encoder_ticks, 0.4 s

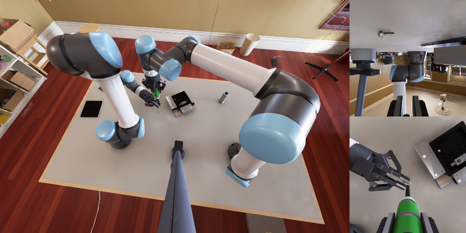R joints 55 19 78 98 91 55, 318 171 279, 2 0 -100, 0 -100 0, 31. L joints -16 22 129 70 47 7, 330 189 89, -50 -86 -13, 87 -50 1, 12. Camera -100 7 842, 42 5 -91, 12 -99 0
2671,2266,2932,3158,3082,2672,31,1861,2295,3513,2848,2584,2123,12

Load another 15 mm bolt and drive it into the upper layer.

2671,2263,2907,3130,3082,2672,0,1861,2295,3513,2848,2584,2123,12
